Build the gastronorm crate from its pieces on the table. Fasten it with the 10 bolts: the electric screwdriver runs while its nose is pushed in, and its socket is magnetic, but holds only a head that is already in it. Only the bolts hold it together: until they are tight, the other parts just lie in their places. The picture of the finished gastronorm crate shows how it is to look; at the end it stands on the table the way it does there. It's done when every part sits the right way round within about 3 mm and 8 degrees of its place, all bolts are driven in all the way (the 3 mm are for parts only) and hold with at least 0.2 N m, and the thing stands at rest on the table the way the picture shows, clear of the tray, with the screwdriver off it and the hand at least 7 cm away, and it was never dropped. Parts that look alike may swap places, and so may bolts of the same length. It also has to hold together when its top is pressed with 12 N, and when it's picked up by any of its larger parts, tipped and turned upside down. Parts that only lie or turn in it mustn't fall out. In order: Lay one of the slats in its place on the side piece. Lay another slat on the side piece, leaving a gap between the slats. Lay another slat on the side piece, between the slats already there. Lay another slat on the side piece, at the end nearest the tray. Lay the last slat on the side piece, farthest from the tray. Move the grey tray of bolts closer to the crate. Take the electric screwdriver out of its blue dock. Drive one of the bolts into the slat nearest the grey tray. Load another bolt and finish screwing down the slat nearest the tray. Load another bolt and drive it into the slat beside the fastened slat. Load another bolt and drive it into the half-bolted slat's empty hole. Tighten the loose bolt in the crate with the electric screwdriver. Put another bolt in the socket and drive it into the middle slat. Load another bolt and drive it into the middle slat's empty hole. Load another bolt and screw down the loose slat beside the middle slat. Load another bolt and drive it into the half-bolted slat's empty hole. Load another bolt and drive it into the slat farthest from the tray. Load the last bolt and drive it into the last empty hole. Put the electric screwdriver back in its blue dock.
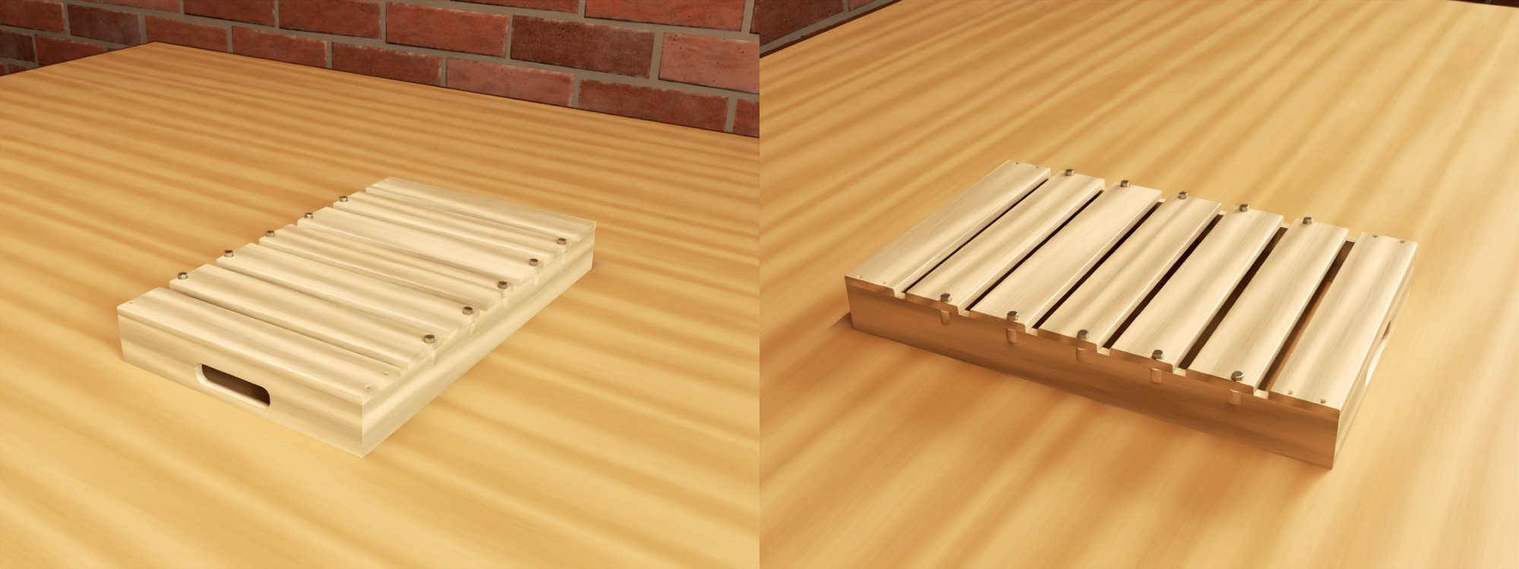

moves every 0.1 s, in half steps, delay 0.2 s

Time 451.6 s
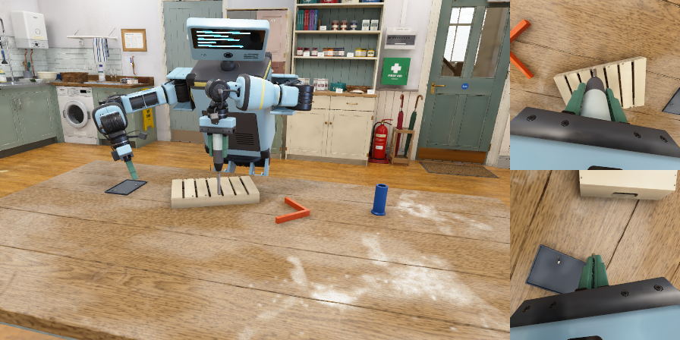C518 R391611550539592493535478409002e342558626 L469581525500600501403500523036e539533558

R612492460515528456500
R609496461519526467500
R607496462521524477500
R604498463524524483500e554508451
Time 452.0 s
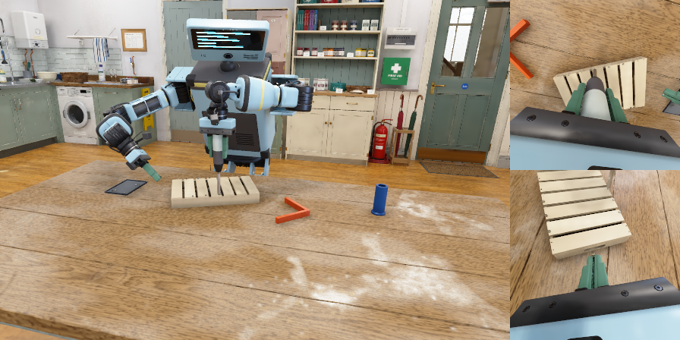C518 R416609541571569485503476403002e349567621 L469582525500600501403500523036e539534557

R603500465526524489500
R597506468522518493500
R588514473513510497500
R566514480504506500500
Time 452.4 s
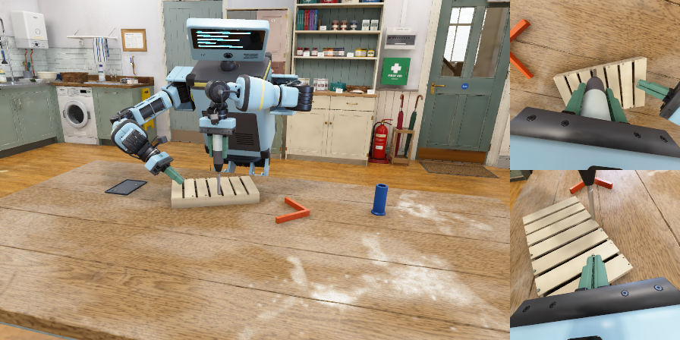C518 R439608533577561483483494402002e361570611 L469581525500600501403500523036e539534558

R537514489
R515514497 L498506499
R512516499
R511516496
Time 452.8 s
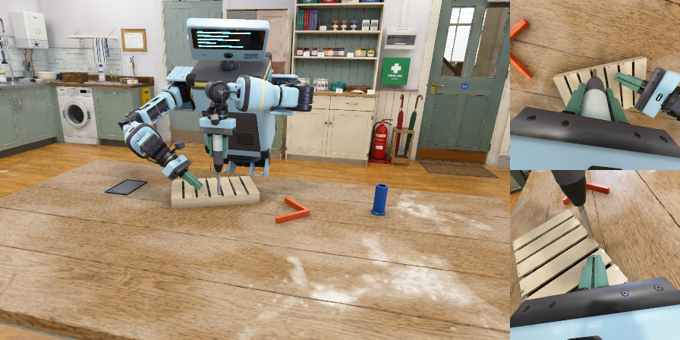C518 R454611529577562483478500402002e371572604 L469581525500600501403500523036e539534558

R511514496
R508510497
hold
hold
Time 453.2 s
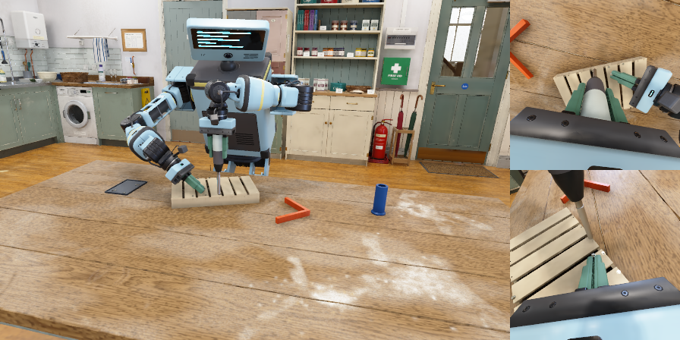C518 R456614529577561483478500402002e373573604 L469582525500600501403500523036e539534558

hold
hold
hold
hold
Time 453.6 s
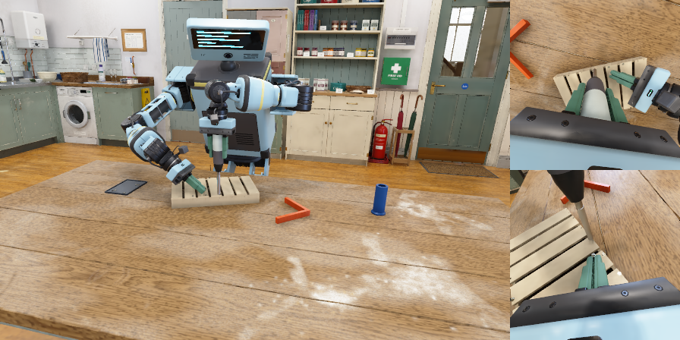C518 R456614529577561483478500402002e374574604 L469582525500600501403500523036e539534558

L498508499
hold
L498510499
L498510499499500502500
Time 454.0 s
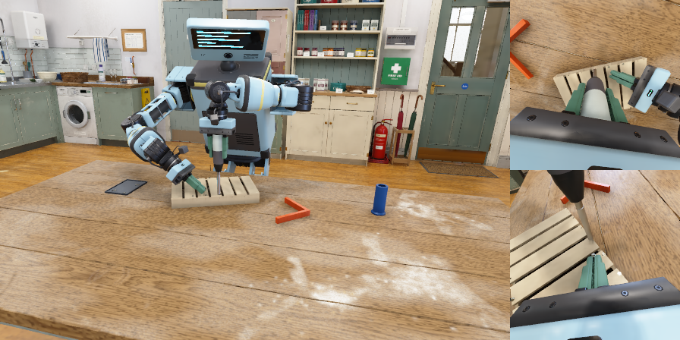C518 R456614529577561483478500402002e374574604 L469582525500600501403500523036e539534558

hold
hold
hold
L501508498
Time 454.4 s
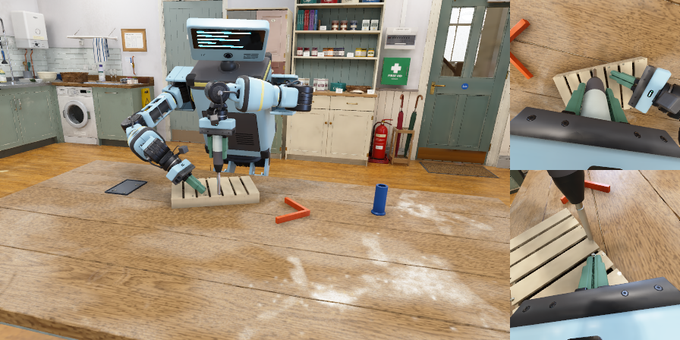C518 R456614529577561482478500402002e374574604 L469582525500600501403500523036e539534558

hold
hold
L498510499
hold
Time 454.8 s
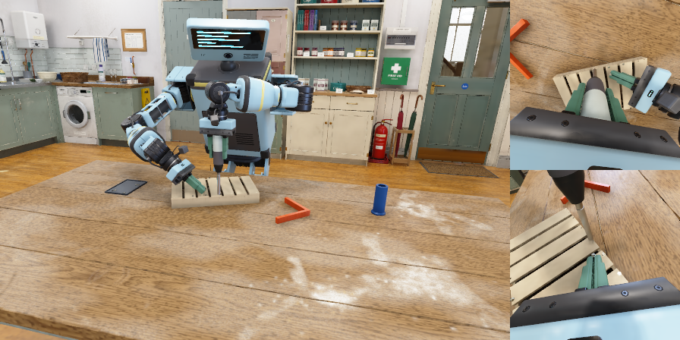C518 R456614529577561482478500402002e374574604 L469582525500600501403500523036e539534558

hold
hold
hold
hold
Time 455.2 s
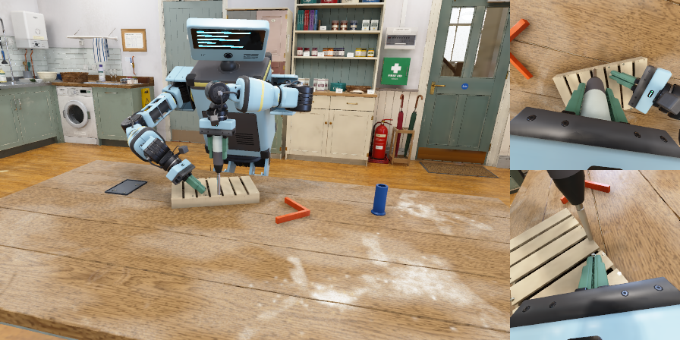C518 R456614529577561482478500402002e374574604 L469582525500600501403500523036e539534557

hold
hold
hold
L499510497
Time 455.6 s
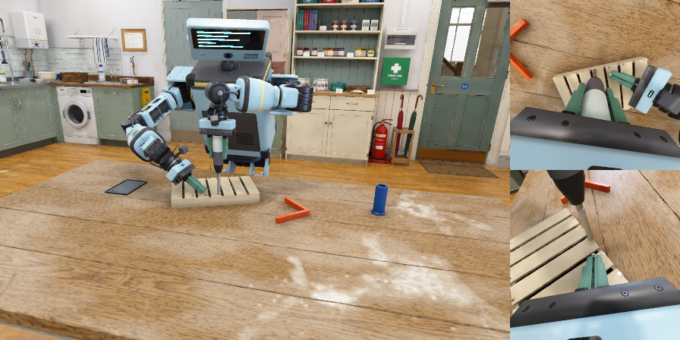C518 R456614529577561482478500402002e374574604 L469582525500600501403500523036e539534557

hold
L500508500
hold
hold
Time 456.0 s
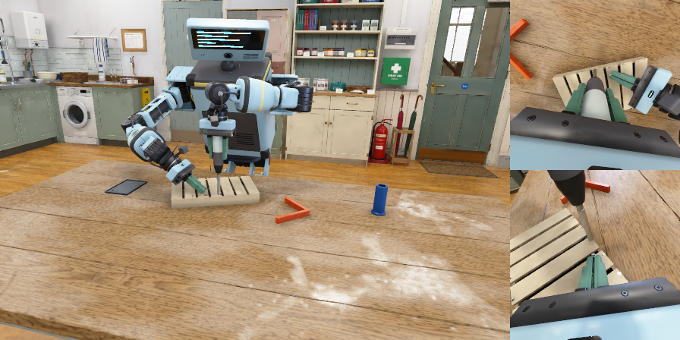C518 R456614529577561482478500402002e374574604 L469583525500600501403500523036e539534557

hold
hold
hold
hold
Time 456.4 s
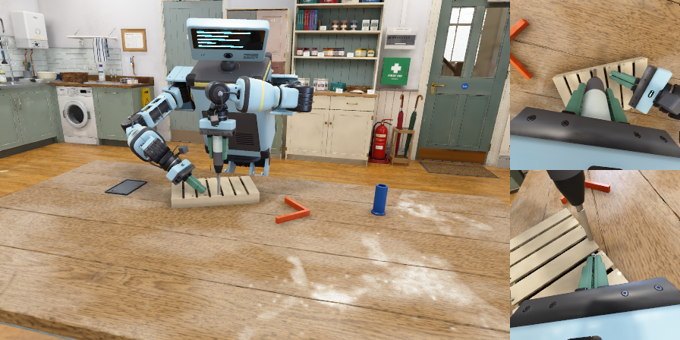C518 R456614529577561482478500402002e374574604 L469583526500600501403500523036e539534558

hold
hold
hold
hold
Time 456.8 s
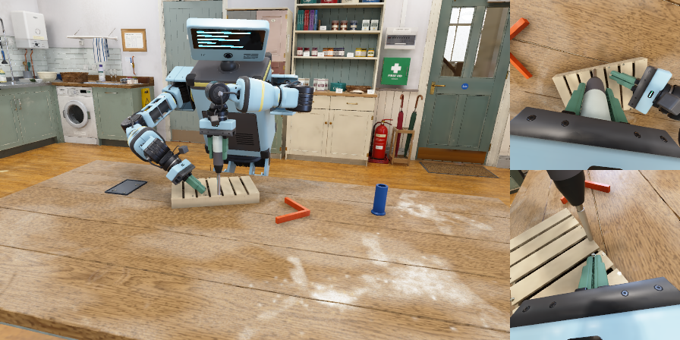C518 R456614529577561482478500402002e374574604 L469583526500600501403500522036e539534558

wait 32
L499506497
L499500497
L499494497
L498492499
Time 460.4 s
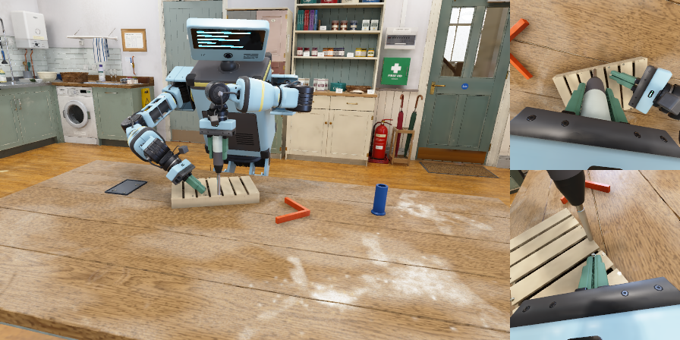C518 R456614529577561482478500402002e374574604 L469582525500600501403500523036e539534558

L500488500
L500482500
L498478499
L500484500
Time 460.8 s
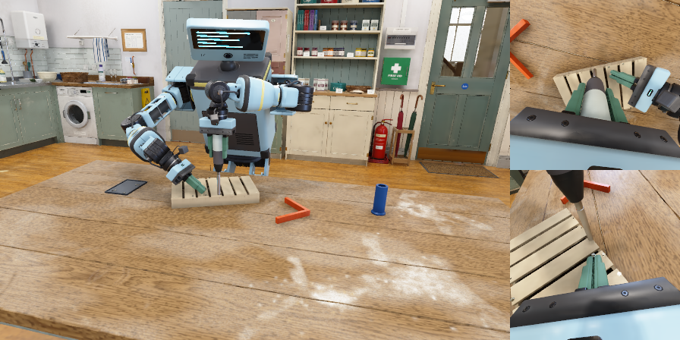C518 R456614529577561483478500402002e374574604 L469581525500600501403500523036e539534558

R499498502 L500488500
R496480504 L500492500
R479466514e470478507
R451472531
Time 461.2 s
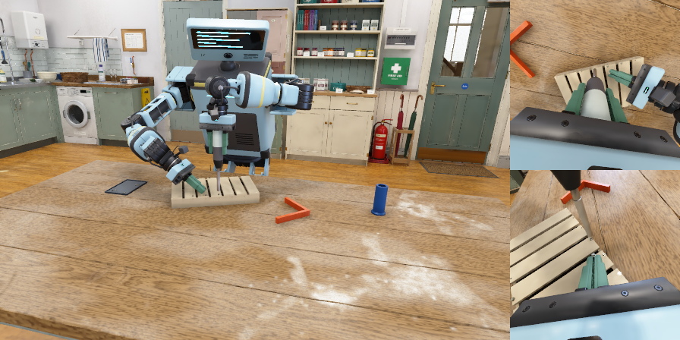C518 R456614529577561483478500402002e374574604 L469578525499600501403499523036e539532558

R426490548 L496494503
R413504557 L486482511503500504500e497488501
R409508559e426500566 L466474523504500511500
R408508561 L441482542505500521500
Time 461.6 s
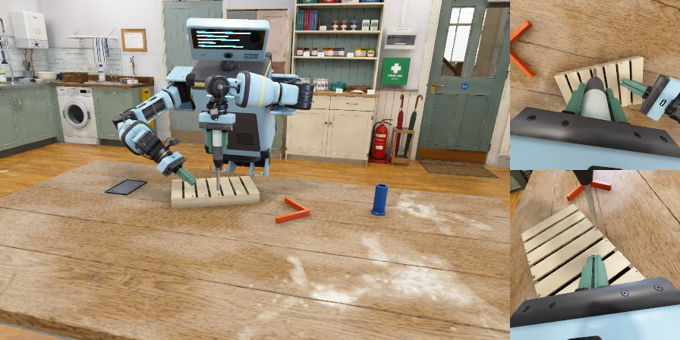C518 R444609536577562482477500403002e363571610 L469577526499600501403499523036e539532558

R410504558 L420490556505500530500
R412510559 L411500565508500533500
R416506556 L406496567510500534500
R423506551 L406496567510500534500
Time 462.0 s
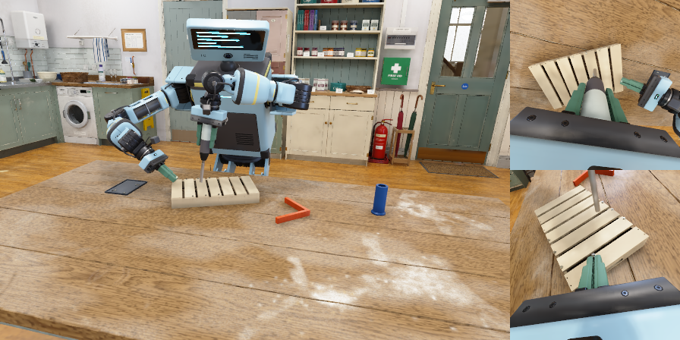C518 R425611549577561482478500403002e348571625 L455574535482598505404482523036e537532558

R434506543e469484552 L408496566508500533500e480526499
R452504529 L418498559507500530500
R470502519 L431502548505500525500
R487500509 L452514527503500515500
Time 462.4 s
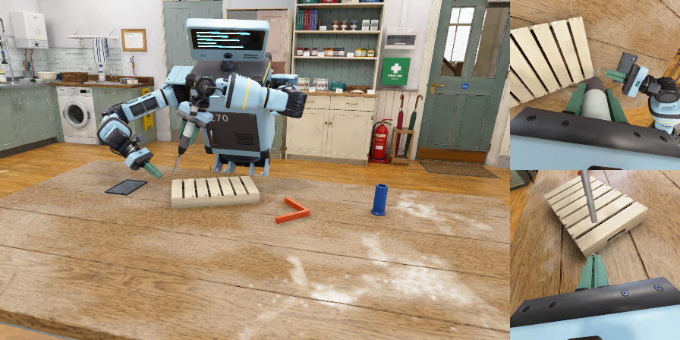C518 R409612559577561482478500403002e339568639 L435574550459591511412458521036e532538557

L473518513
L491512504
hold
hold
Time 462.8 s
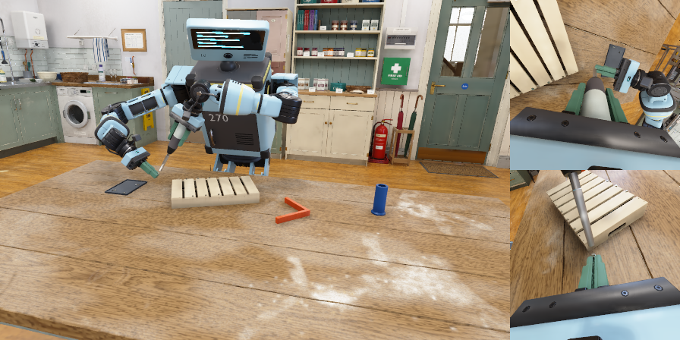C518 R406612561577561483478500402002e337567642 L426576555451586513416449520036e528543557

L500498500
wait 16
L499500502
L495506502
L492510503
L495508502
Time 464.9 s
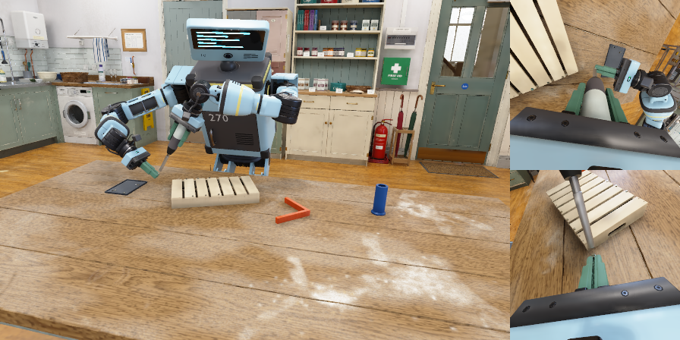C518 R406612561577561483478500402002e337567642 L426577555451586513416449520036e528544557

L496504503499498502500
L497504501
L497504501
L497502501
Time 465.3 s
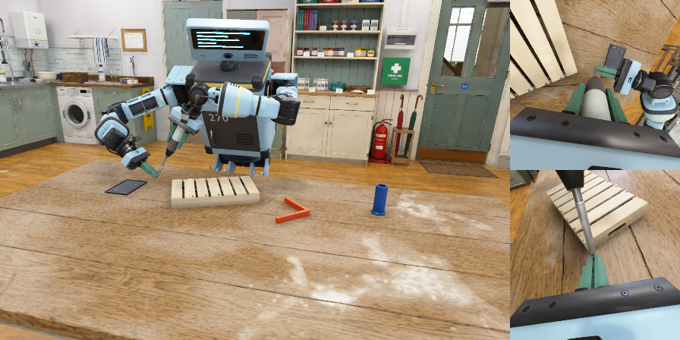C518 R406612561577561483478500402002e337567642 L424579556450586512416449519036e527545558

L498502504
L498504504
L498504504
L496506503
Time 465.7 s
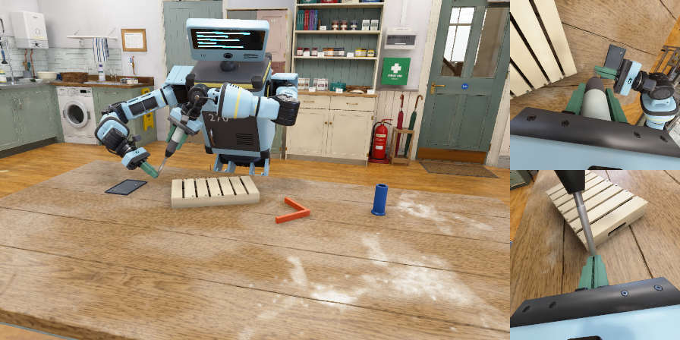C518 R406613561577562483478500402002e337567642 L424580556450586512416449519036e526545558

L496508503
R503494499 L496508503
L496508503
L494508504
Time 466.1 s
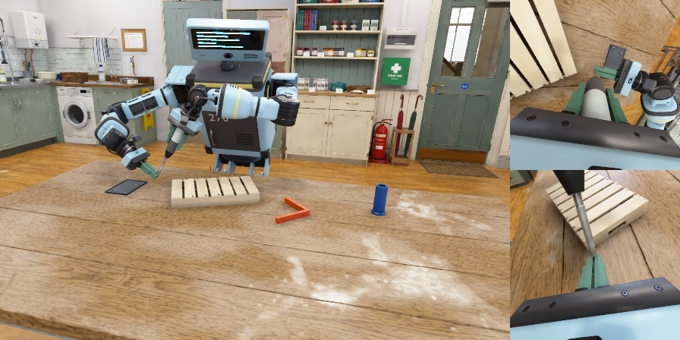C518 R406613561576562483478500402002e337567642 L423580556450586512416449519036e526546558

L495508502
L496508503
L497506501
L497500501
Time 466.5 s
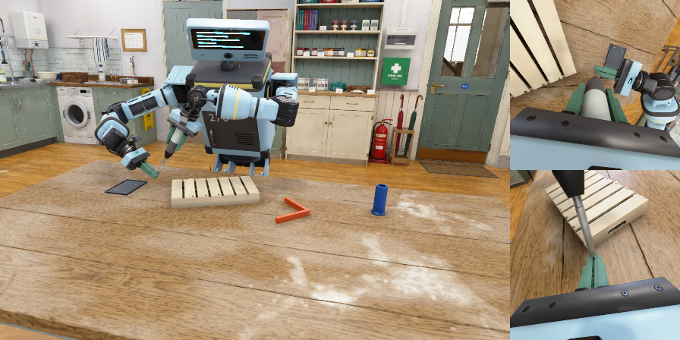C518 R405613561576562483478500403001e337567642 L423581557450586512416449519036e526546558

L500496500
L500496500
L501496498
L503494499
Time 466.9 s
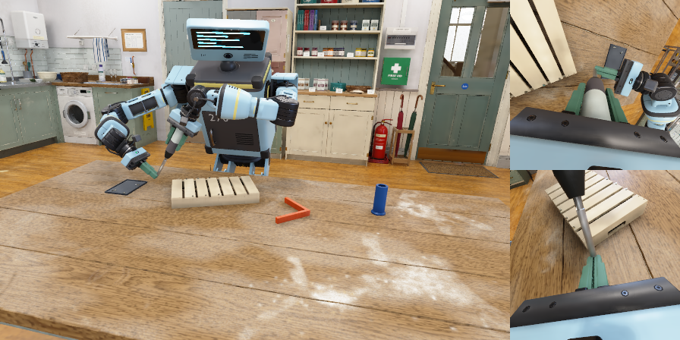C518 R405613561576562483478500403001e337567643 L423581556451586512416449519036e526546558

L503494499e503492499
R502500501501500498500
hold
hold
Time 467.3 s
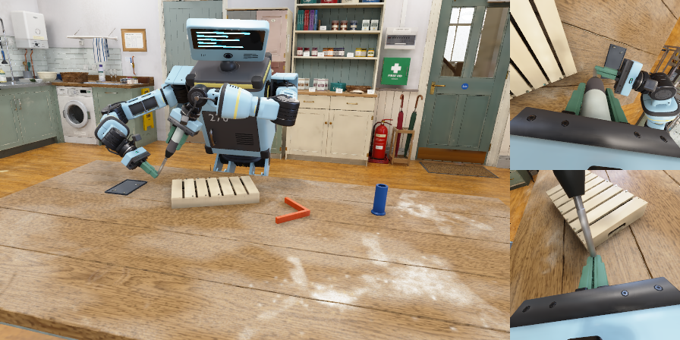C518 R406612561577562483478500402001e337567642 L424580556451586512416449519036e526545558

R500500500
hold
hold
L500496500
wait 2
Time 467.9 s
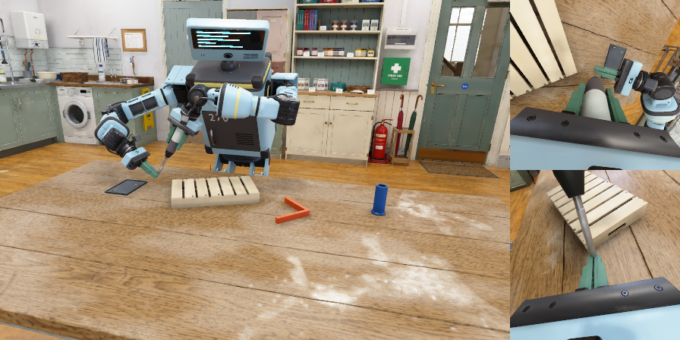C518 R406612561577561483478501403001e337567642 L424580556451586512416449519036e526545558

L501496498
hold
hold
L500496500
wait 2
L500498500
R502502501500500500524
hold
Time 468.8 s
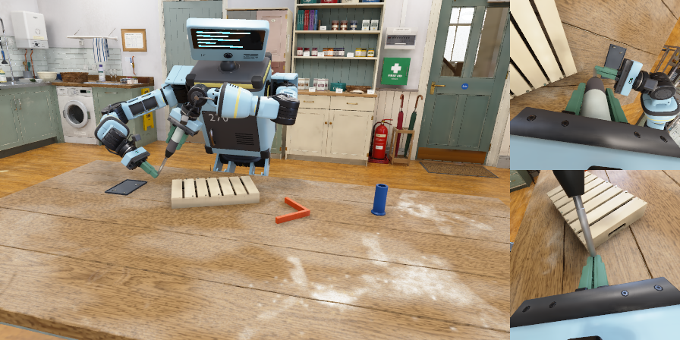C518 R406612561577561483478501403001e337567642 L424580556451586512416449519036e526545558

hold
R500500500
hold
hold
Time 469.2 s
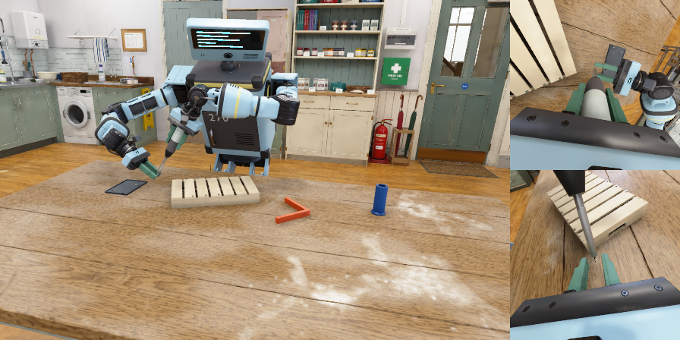C518 R406612561577561483478501402025e337567642 L424580556450586512416449519036e526545558

hold
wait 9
L500498500
hold
hold
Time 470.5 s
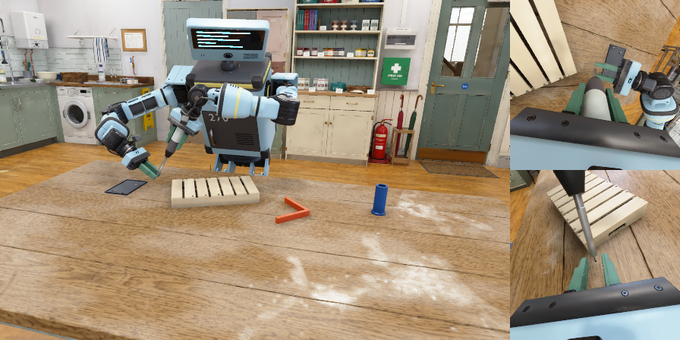C518 R406612561577561483478501403025e337567642 L423580556450586512416449519036e526545558

hold
hold
hold
hold
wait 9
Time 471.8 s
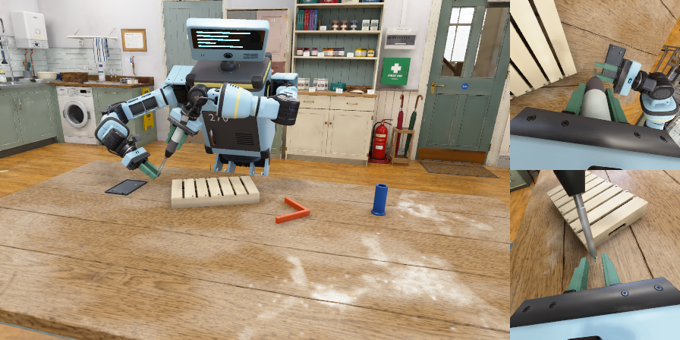C518 R406612561577561483478501403025e337567642 L423580556450586512416449519036e526545558

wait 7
R491492500 L507490499
R479480503499500502486 L518476500
R463482502501494525500 L539468506499500493500
R453494496505488561500 L562472520497502480500
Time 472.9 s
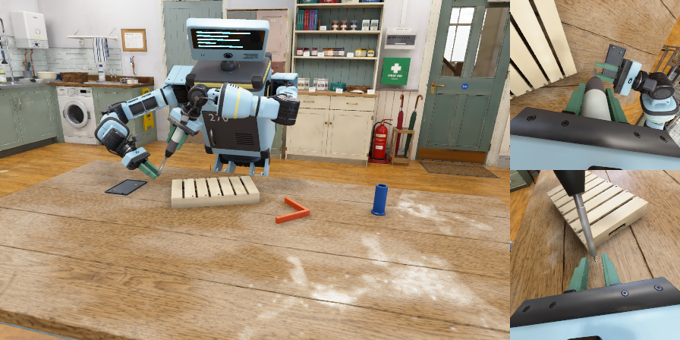C518 R405612561577561483478501403025e337567643 L424579556450586512416449519036e527545558

R446506488505482583500 L582478528494500472500
R438514480505474588500 L593482534492500467500e533448501
R438514475505470579500 L595482537491500464500
R439512474504470563500 L595484539492500462500
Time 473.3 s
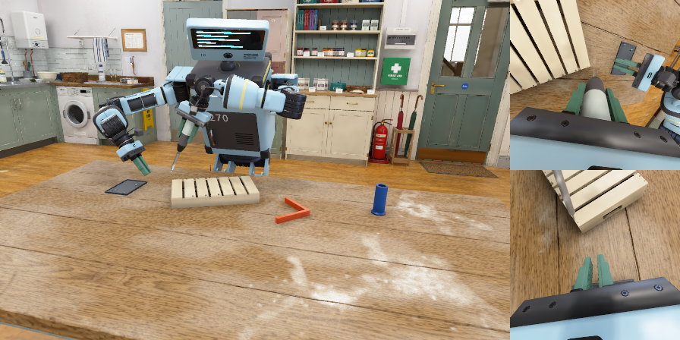C518 R396610560551586489487496401011e337559637 L436574560461592510411460521036e533539557

R445512476505468543500 L587486535495500466500
R450512475504468527500e518486469 L576486532495500470500
R456510476503470517500 L561488526496500478500
R464508477500474509500 L545492518497500483500
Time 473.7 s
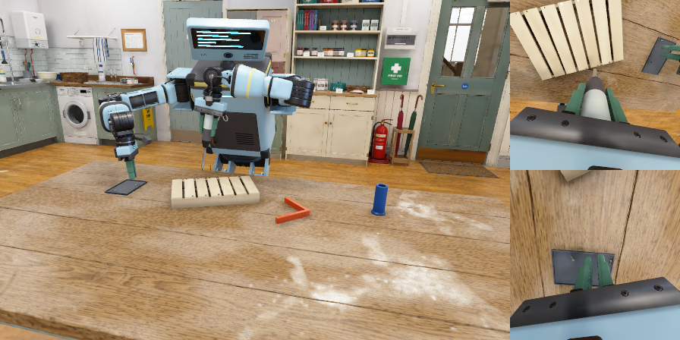C518 R383613555508600499512498401011e343554624 L456571567486599504404486522036e539529558

R473506482500478504500 L526496511498500490500
R481506488500486500500
R488504494500492500500 L502498501
R495502497
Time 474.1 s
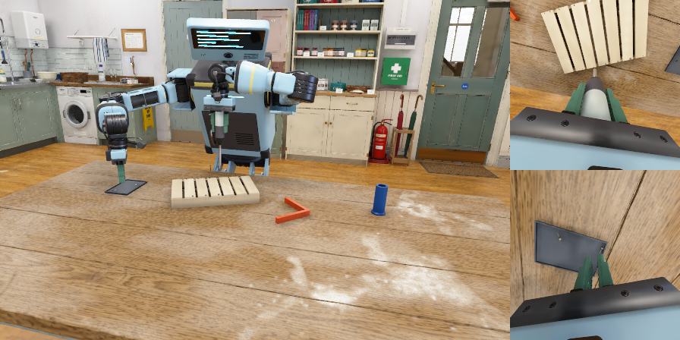C518 R375615550500600501531501405011e345552621 L466569572499600501403499523036e542525559

hold
hold
hold
hold
hold
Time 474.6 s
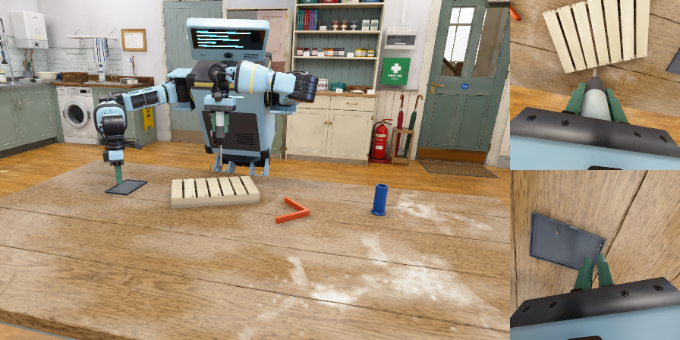C518 R373615549500600501535501406011e345553620 L467569572499600501403499523036e542525559

hold
hold
hold
hold
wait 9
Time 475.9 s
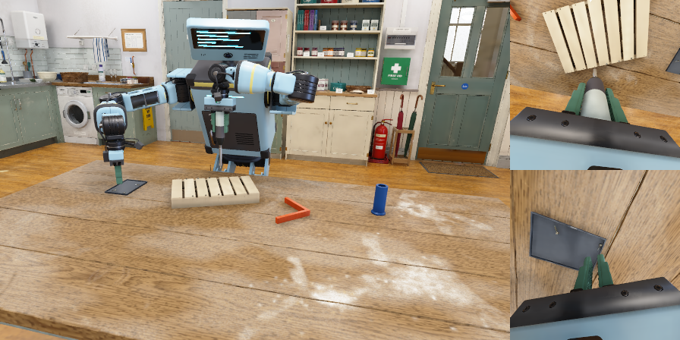C518 R373615549500600501535501406011e345553620 L467569572499600501403499523036e542525559

hold
hold
hold
hold
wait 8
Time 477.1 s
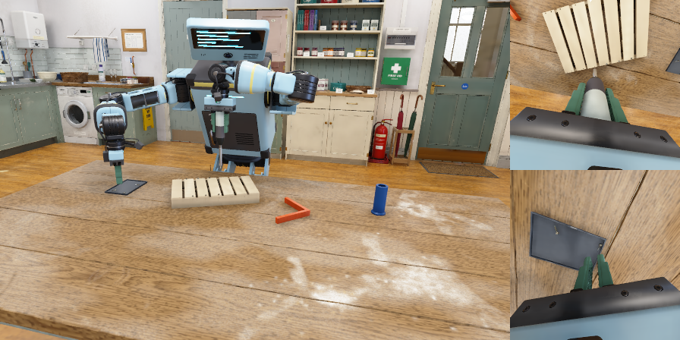C518 R373615549500600501535501406011e345553620 L467569572499600501403499523036e542525559

hold
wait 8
L500500500
R496500504500512500500 L500514500
R490500506500526500500 L502528501e501508498
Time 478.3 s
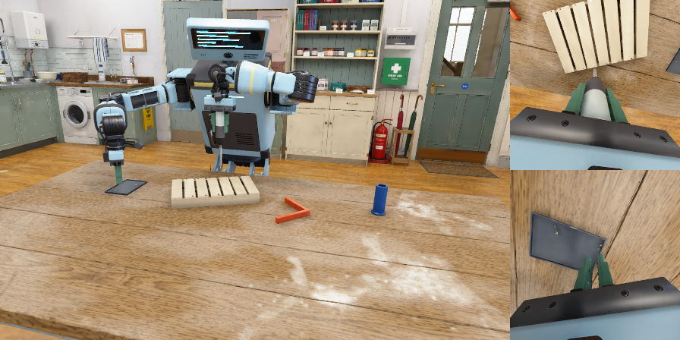C518 R373615549500600501535501406011e345553620 L467569572499600501403499523036e542525559

R481500511500542500500e489498512 L502532501
R478498513500554500500 L499526502
R475496514498562499500 L499518502
R475504519500566500500 L501516503
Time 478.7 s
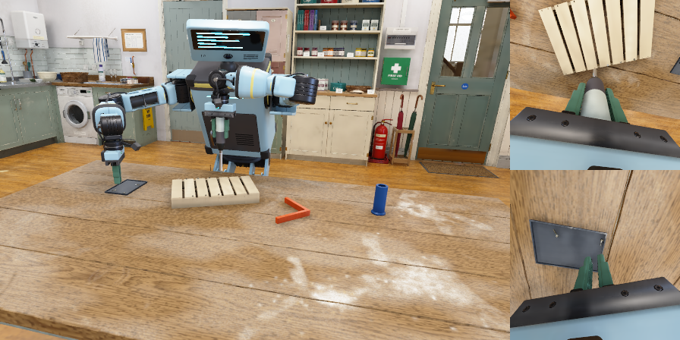C518 R370615551500600501511501401011e344553622 L467575572499600501403499522036e542527559

R475500514500562500500 L500510500
R478498513500556500500 L500510500
R484500510500542500500e492494512
R489502508500528500500
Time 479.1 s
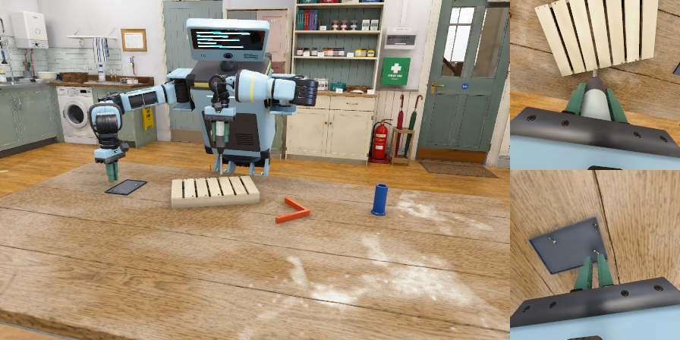C518 R365615554500600500465500406011e341553626 L467579572499600501403499523036e543529558

R494500504500516500500
hold
hold
hold
